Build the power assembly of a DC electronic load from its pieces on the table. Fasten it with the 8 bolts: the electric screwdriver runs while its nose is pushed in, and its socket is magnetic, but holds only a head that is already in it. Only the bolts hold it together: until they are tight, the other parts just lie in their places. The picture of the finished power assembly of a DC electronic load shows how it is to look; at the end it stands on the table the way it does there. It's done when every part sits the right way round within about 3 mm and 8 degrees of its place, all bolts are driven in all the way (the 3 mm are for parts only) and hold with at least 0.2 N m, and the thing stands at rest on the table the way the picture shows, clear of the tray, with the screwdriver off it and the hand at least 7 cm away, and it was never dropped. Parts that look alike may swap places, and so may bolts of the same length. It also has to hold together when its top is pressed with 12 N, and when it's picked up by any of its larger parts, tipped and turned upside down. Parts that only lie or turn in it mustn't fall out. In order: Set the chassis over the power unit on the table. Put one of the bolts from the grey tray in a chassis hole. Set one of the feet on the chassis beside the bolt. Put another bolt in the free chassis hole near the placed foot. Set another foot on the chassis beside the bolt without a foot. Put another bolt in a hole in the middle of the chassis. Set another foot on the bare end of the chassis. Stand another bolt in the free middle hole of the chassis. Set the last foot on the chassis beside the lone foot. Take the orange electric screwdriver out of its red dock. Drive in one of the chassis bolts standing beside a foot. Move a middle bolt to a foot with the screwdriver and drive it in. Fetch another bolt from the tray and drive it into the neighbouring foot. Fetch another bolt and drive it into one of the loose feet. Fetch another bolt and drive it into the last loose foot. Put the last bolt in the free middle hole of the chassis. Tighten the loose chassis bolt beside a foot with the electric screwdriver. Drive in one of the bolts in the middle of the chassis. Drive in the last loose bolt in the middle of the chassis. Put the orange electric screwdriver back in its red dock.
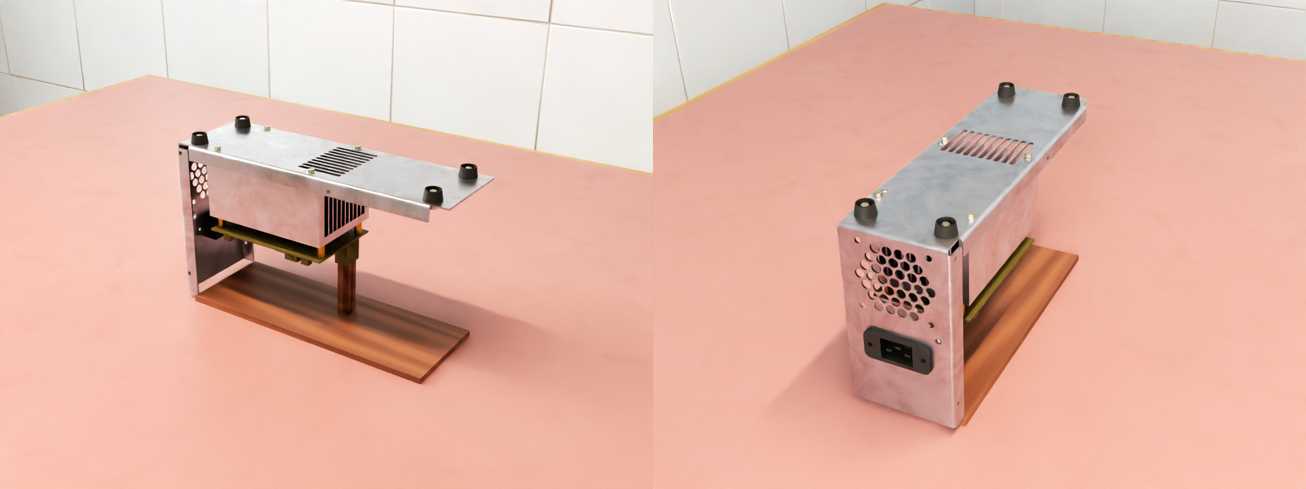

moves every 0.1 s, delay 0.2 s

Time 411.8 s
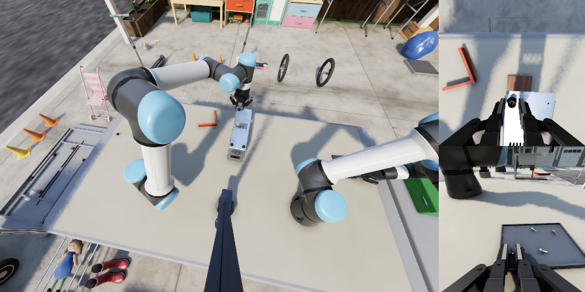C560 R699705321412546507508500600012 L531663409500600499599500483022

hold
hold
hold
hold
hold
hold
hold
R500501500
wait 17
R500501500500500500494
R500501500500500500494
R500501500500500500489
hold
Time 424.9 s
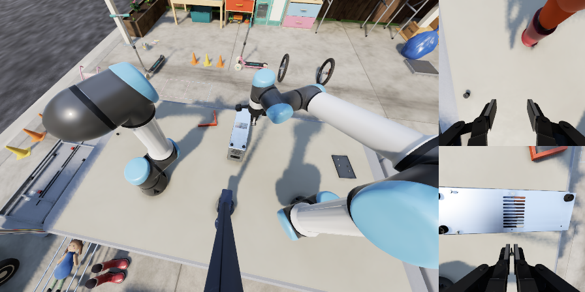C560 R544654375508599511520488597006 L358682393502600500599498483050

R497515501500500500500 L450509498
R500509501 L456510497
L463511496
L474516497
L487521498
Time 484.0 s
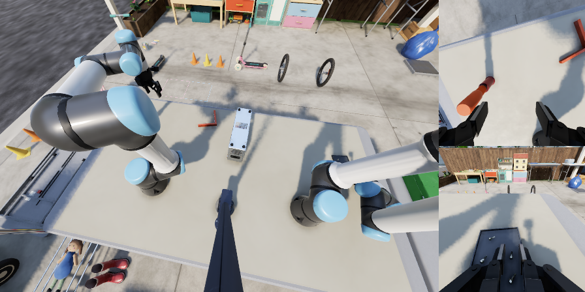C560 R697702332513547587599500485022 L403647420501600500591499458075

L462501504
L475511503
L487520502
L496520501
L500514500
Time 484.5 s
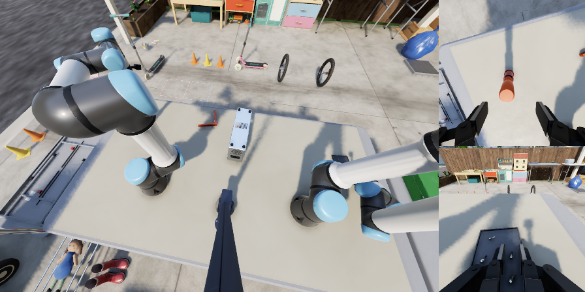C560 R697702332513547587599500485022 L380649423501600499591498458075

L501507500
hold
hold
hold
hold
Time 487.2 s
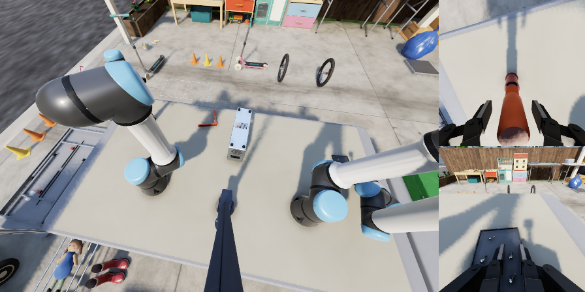C560 R697702332513547587599500485022 L379669423501600499591499458064

hold
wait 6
L500501500
L500502500
L500502500
L500502500
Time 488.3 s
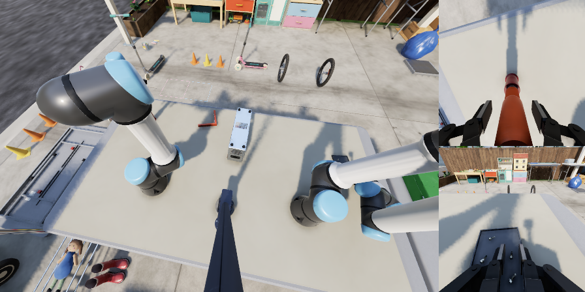C560 R697702332513547587599500485022 L379671423501600500591499458064

L500503500
L500503500
L500503500
L500503500
L500500500
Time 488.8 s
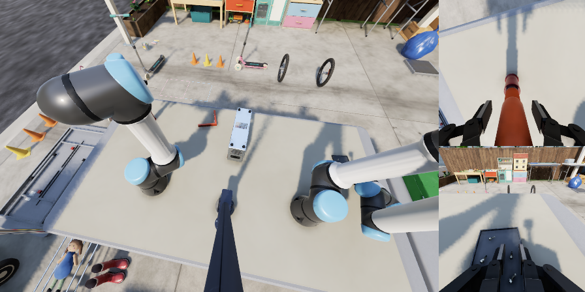C560 R697702332513547587599500485022 L379672423501600500591499458064

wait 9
L500500500500500500460
L500500500500500500460
L500500500500500500460
L500501499500500500490
L500500499500500500490
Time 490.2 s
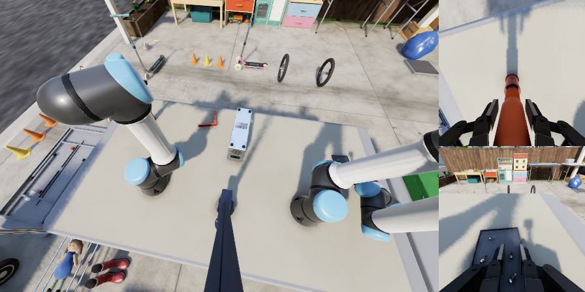C560 R697702332513547587599500485022 L379672424501600500591499458044

L500500500500500500490
hold
hold
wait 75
L500494500
L500487500
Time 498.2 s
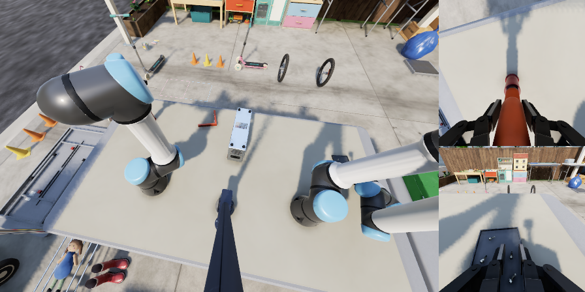C560 R697702332513547587599500485022 L379672424501600500591499458042

L500476500
L500468500
L500462501
L501461501
L502460499499501500500
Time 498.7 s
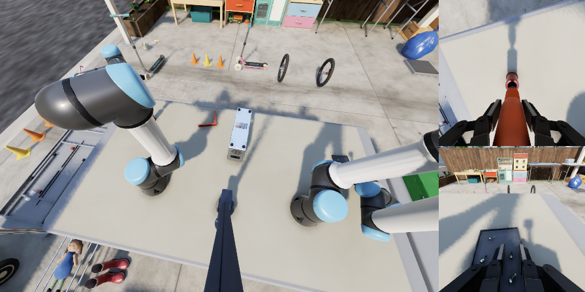C560 R697702332513547587599500485022 L379661423500600500591500458042

L506462497499502500500
L520471490500506500500
L535483482500511500500
L544489477500514500500
L549491475499516500500
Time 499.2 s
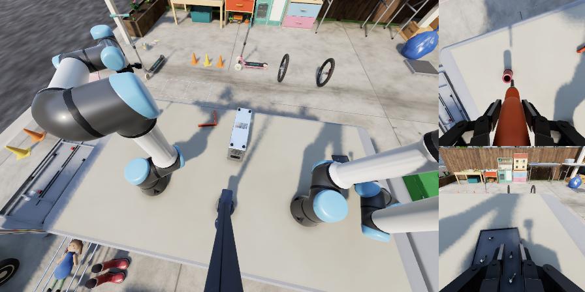C560 R697702332513547587599500485022 L385643421500600500588500452042

L550491475500516500500
L549491475500516499500
L547491476500516499500
L549491476499516499500
L548491476499515499500
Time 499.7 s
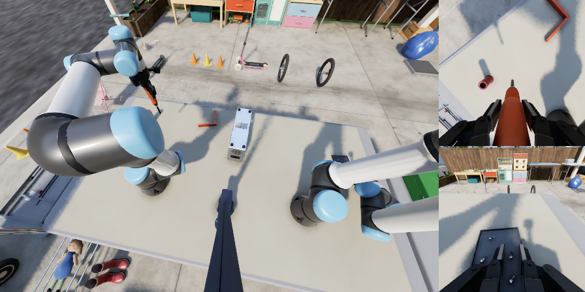C560 R697702332513547587599500485022 L411639407499600500570500429042

L547491476500515499500
L549491476500516499500
L549493477499516499500
L548492477500516499500
L547492476500515499500
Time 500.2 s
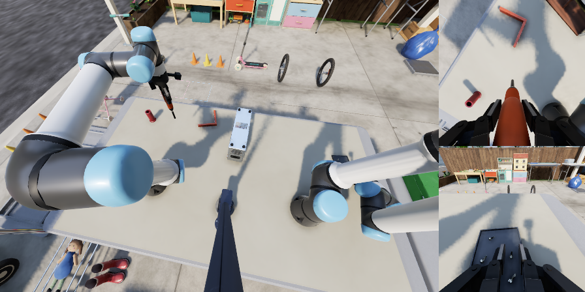C560 R697702332513547587599500485022 L437635394499600500546500411042

L547492475500515499500
L548492476499516499500
L550491476499516499500
L548491476499515499500
L549491476500516499500
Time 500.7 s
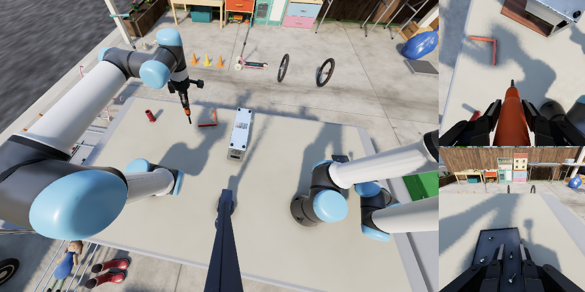C560 R697702332513547587599500485022 L466630380499600500515500401042

L549491477500516499500
L548492477499515499500
L548492477499515499500
L548491477500516499500
L548491476500516499500
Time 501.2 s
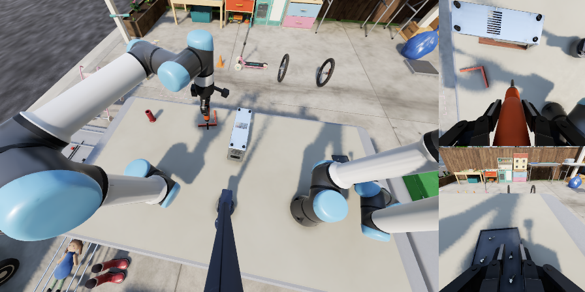C560 R697702332513547587599500485022 L489626368499600500489500401042

L545493478499515499500
L542496481499513499500
L534502485499510499500
L524509490499507499500
L513513495499504499500
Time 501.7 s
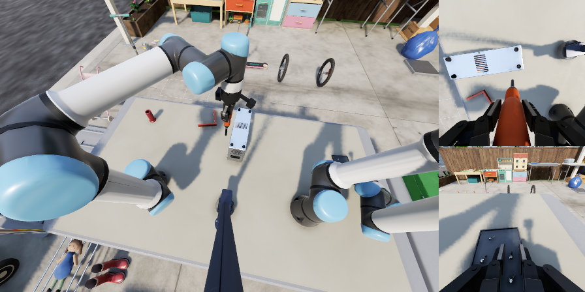C560 R697702332513547587599500485022 L514623356499600500461500408042

L504512499
L501508501
hold
hold
hold
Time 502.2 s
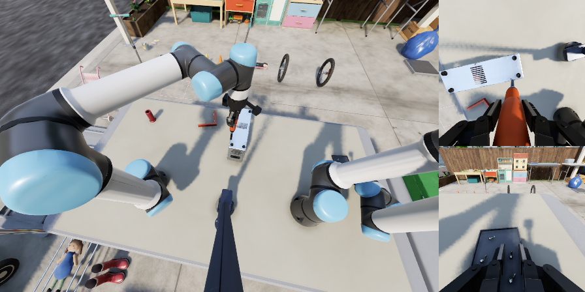C560 R697702332513547587599500485022 L518628355499600499458499409042

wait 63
L501500501
L503501502
L503501501
L502501500
L501501500
L500502500
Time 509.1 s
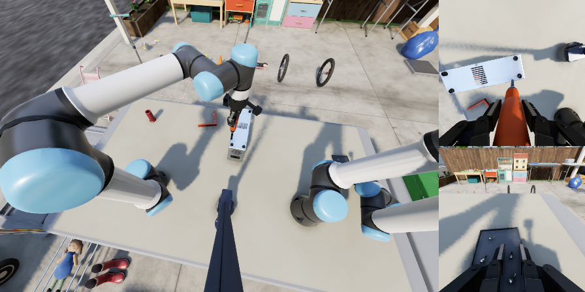C560 R697702332513547587599500485022 L519629355499600499458499409042

L500501500
L500501500
hold
L500499500
hold
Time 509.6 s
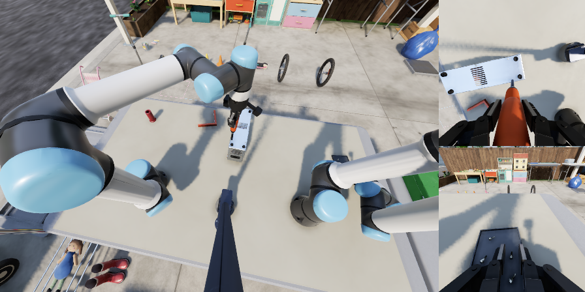C560 R697702332513547587599500485022 L519630355499600499458499409042

hold
hold
hold
hold
hold
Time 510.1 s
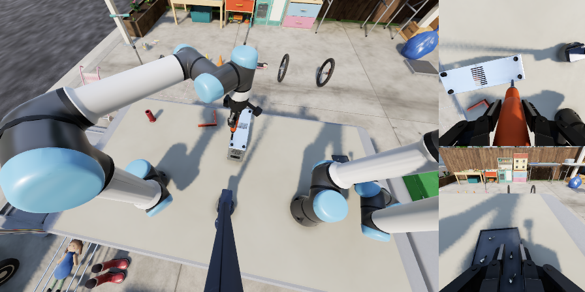C560 R697702332513547587599500485022 L519630355499600499458499409042

hold
hold
hold
hold
hold
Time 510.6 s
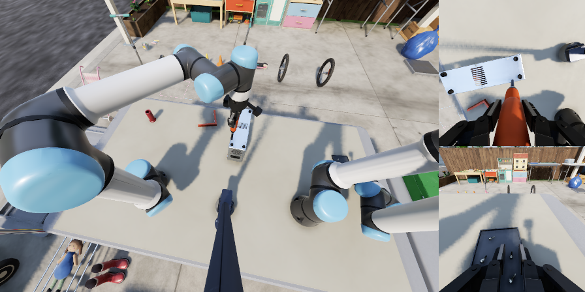C560 R697702332513547587599500485022 L519630355499600499458499409042

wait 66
L500500499
hold
L499501499
L499500500500500500500
L499500501
L499500502
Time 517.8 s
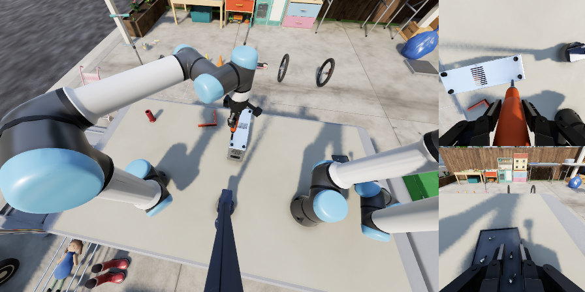C560 R697702332513547587599500485022 L519630355500600500458500409042

L500500502
L501500501
L502500500
L502500499
L502500498
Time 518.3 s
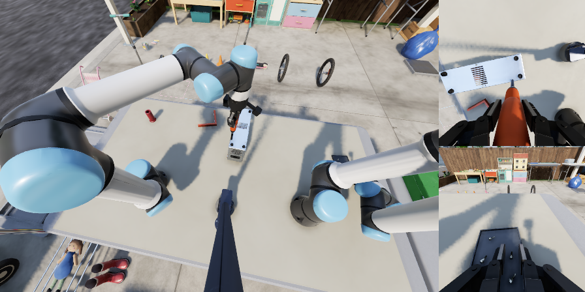C560 R697702332513547587599500485022 L519630356499600499458499409042

L500500498
L499499498
L498500499
L498500500
L498500501
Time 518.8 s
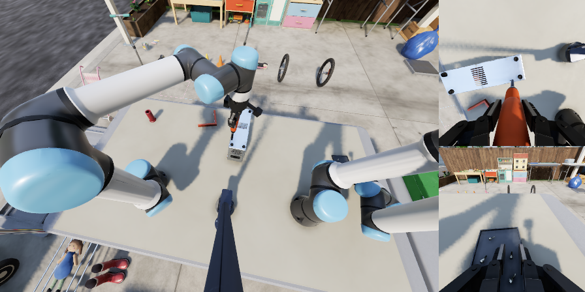C560 R697702332513547587599500485022 L519630355500600500458500409042

L499500502
hold
L501499500
hold
hold
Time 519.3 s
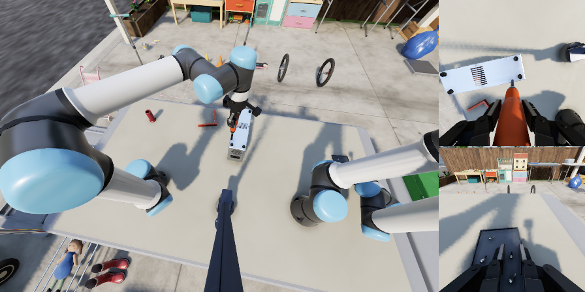C560 R697702332513547587599500485022 L518631355500600499458499409042

hold
hold
hold
hold
hold
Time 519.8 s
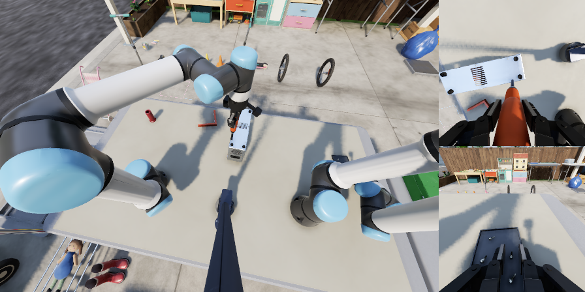C560 R697702332513547587599500485022 L519631355500600500458499409042

hold
hold
hold
hold
hold
hold
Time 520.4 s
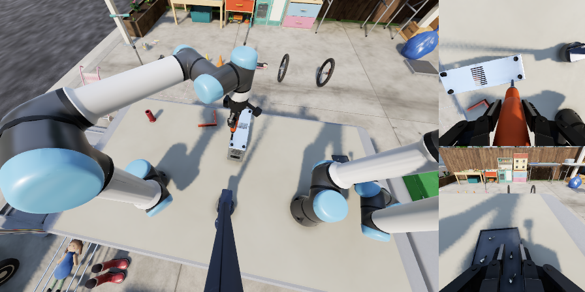C560 R697702332513547587599500485022 L519630355500600500458499409042

hold
hold
hold
hold
hold
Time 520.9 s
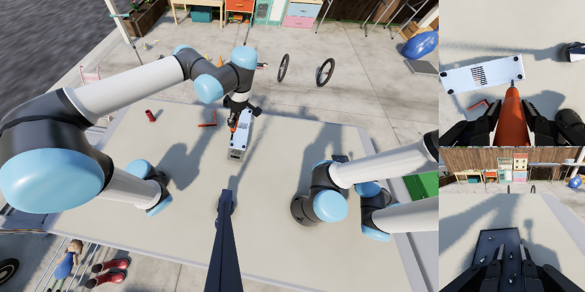C560 R697702332513547587599500485022 L519630355500600500458499409042

hold
hold
hold
hold
hold
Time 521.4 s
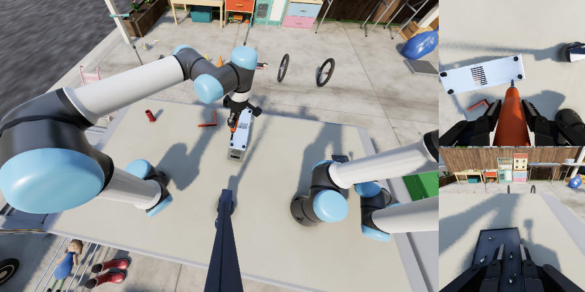C560 R697702332513547587599500485022 L519630355500600500458499409042

hold
hold
hold
hold
hold
hold
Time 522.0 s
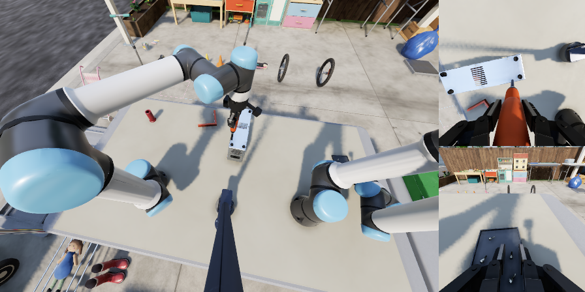C560 R697702332513547587599500485022 L519630355500600500458499409042

hold
hold
hold
hold
hold
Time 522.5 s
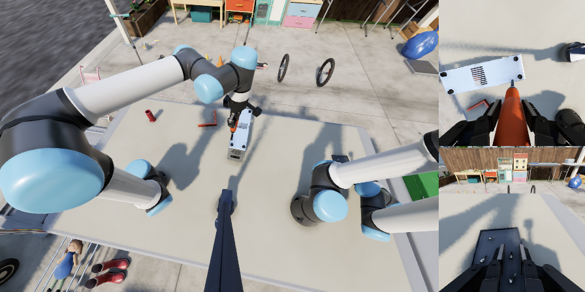C560 R697702332513547587599500485022 L519630355500600500458499409042

hold
hold
hold
hold
hold
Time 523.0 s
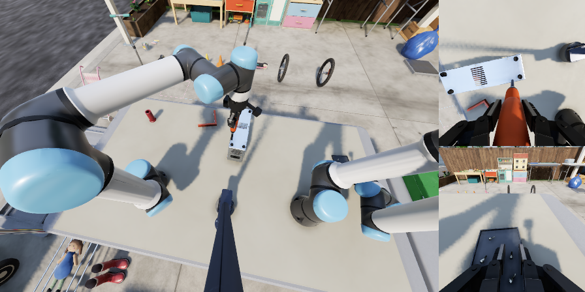C560 R697702332513547587599500485022 L519630355500600500458499409042

hold
hold
hold
hold
hold
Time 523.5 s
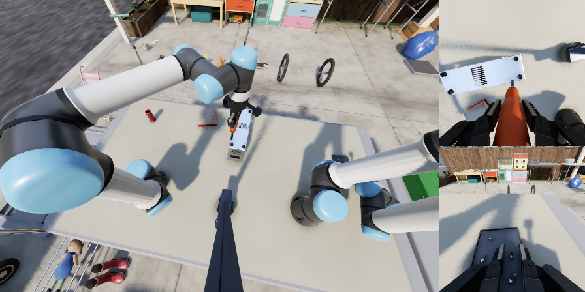C560 R697702332513547587599500485022 L519630355500600500458499409042

hold
L500500500
L500502500
L500503499
L501504500
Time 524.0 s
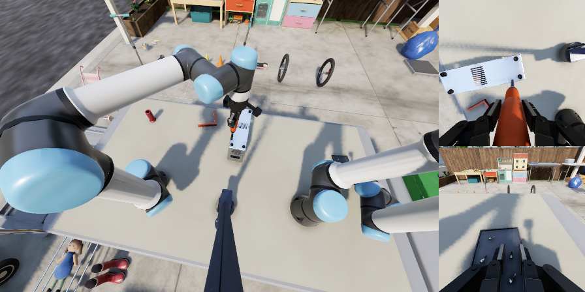C560 R697702332513547587599500485022 L519631355500600500458499409042

hold
L501503501
L500503501
L499503501
hold
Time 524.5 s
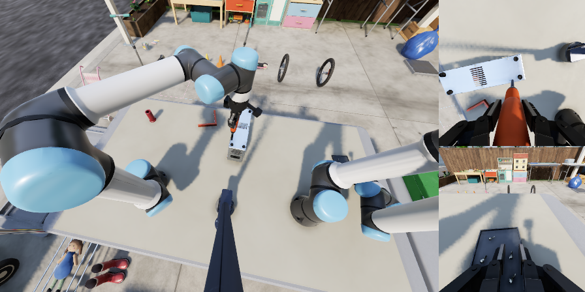C560 R697702332513547587599500485022 L519631355499600499458499409042

L498503500
hold
L499503499
L500503499
L501503499
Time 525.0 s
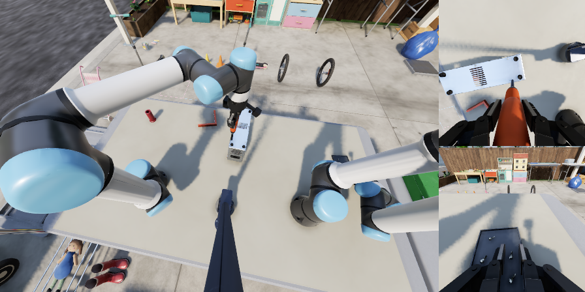C560 R697702332513547587599500485022 L519631355500600499458499409042

L501504499
L502504500
L501503501
L500503502
hold
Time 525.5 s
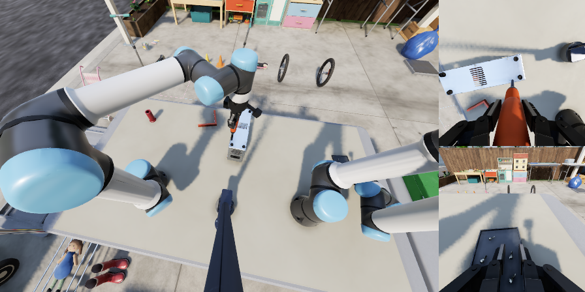C560 R697702332513547587599500485022 L519632355499600500458500409042

hold
L499503500
hold
hold
L500503500
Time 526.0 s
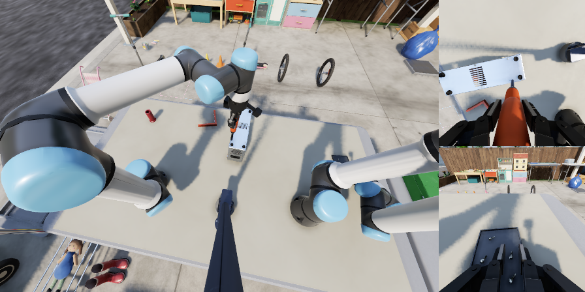C560 R697702332513547587599500485022 L519632355499600499458499409042

hold
hold
hold
hold
hold
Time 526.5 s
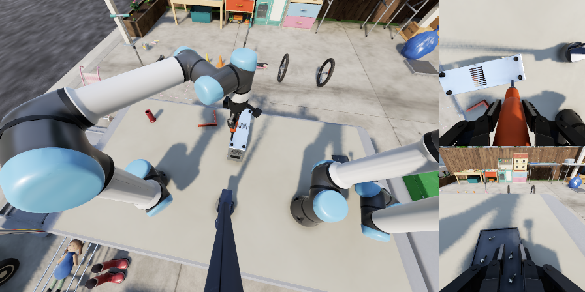C560 R697702332513547587599500485022 L519632355500600499458499409042

hold
hold
hold
hold
hold
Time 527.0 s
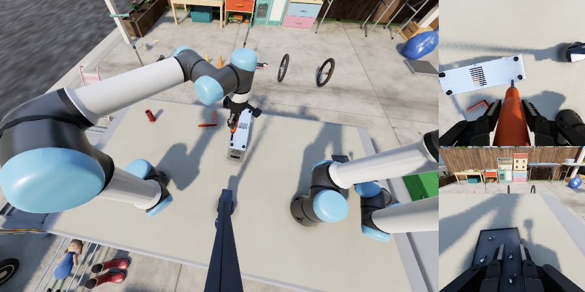C560 R697702332513547587599500485022 L519632355500600499458499409042

hold
hold
hold
hold
hold
hold
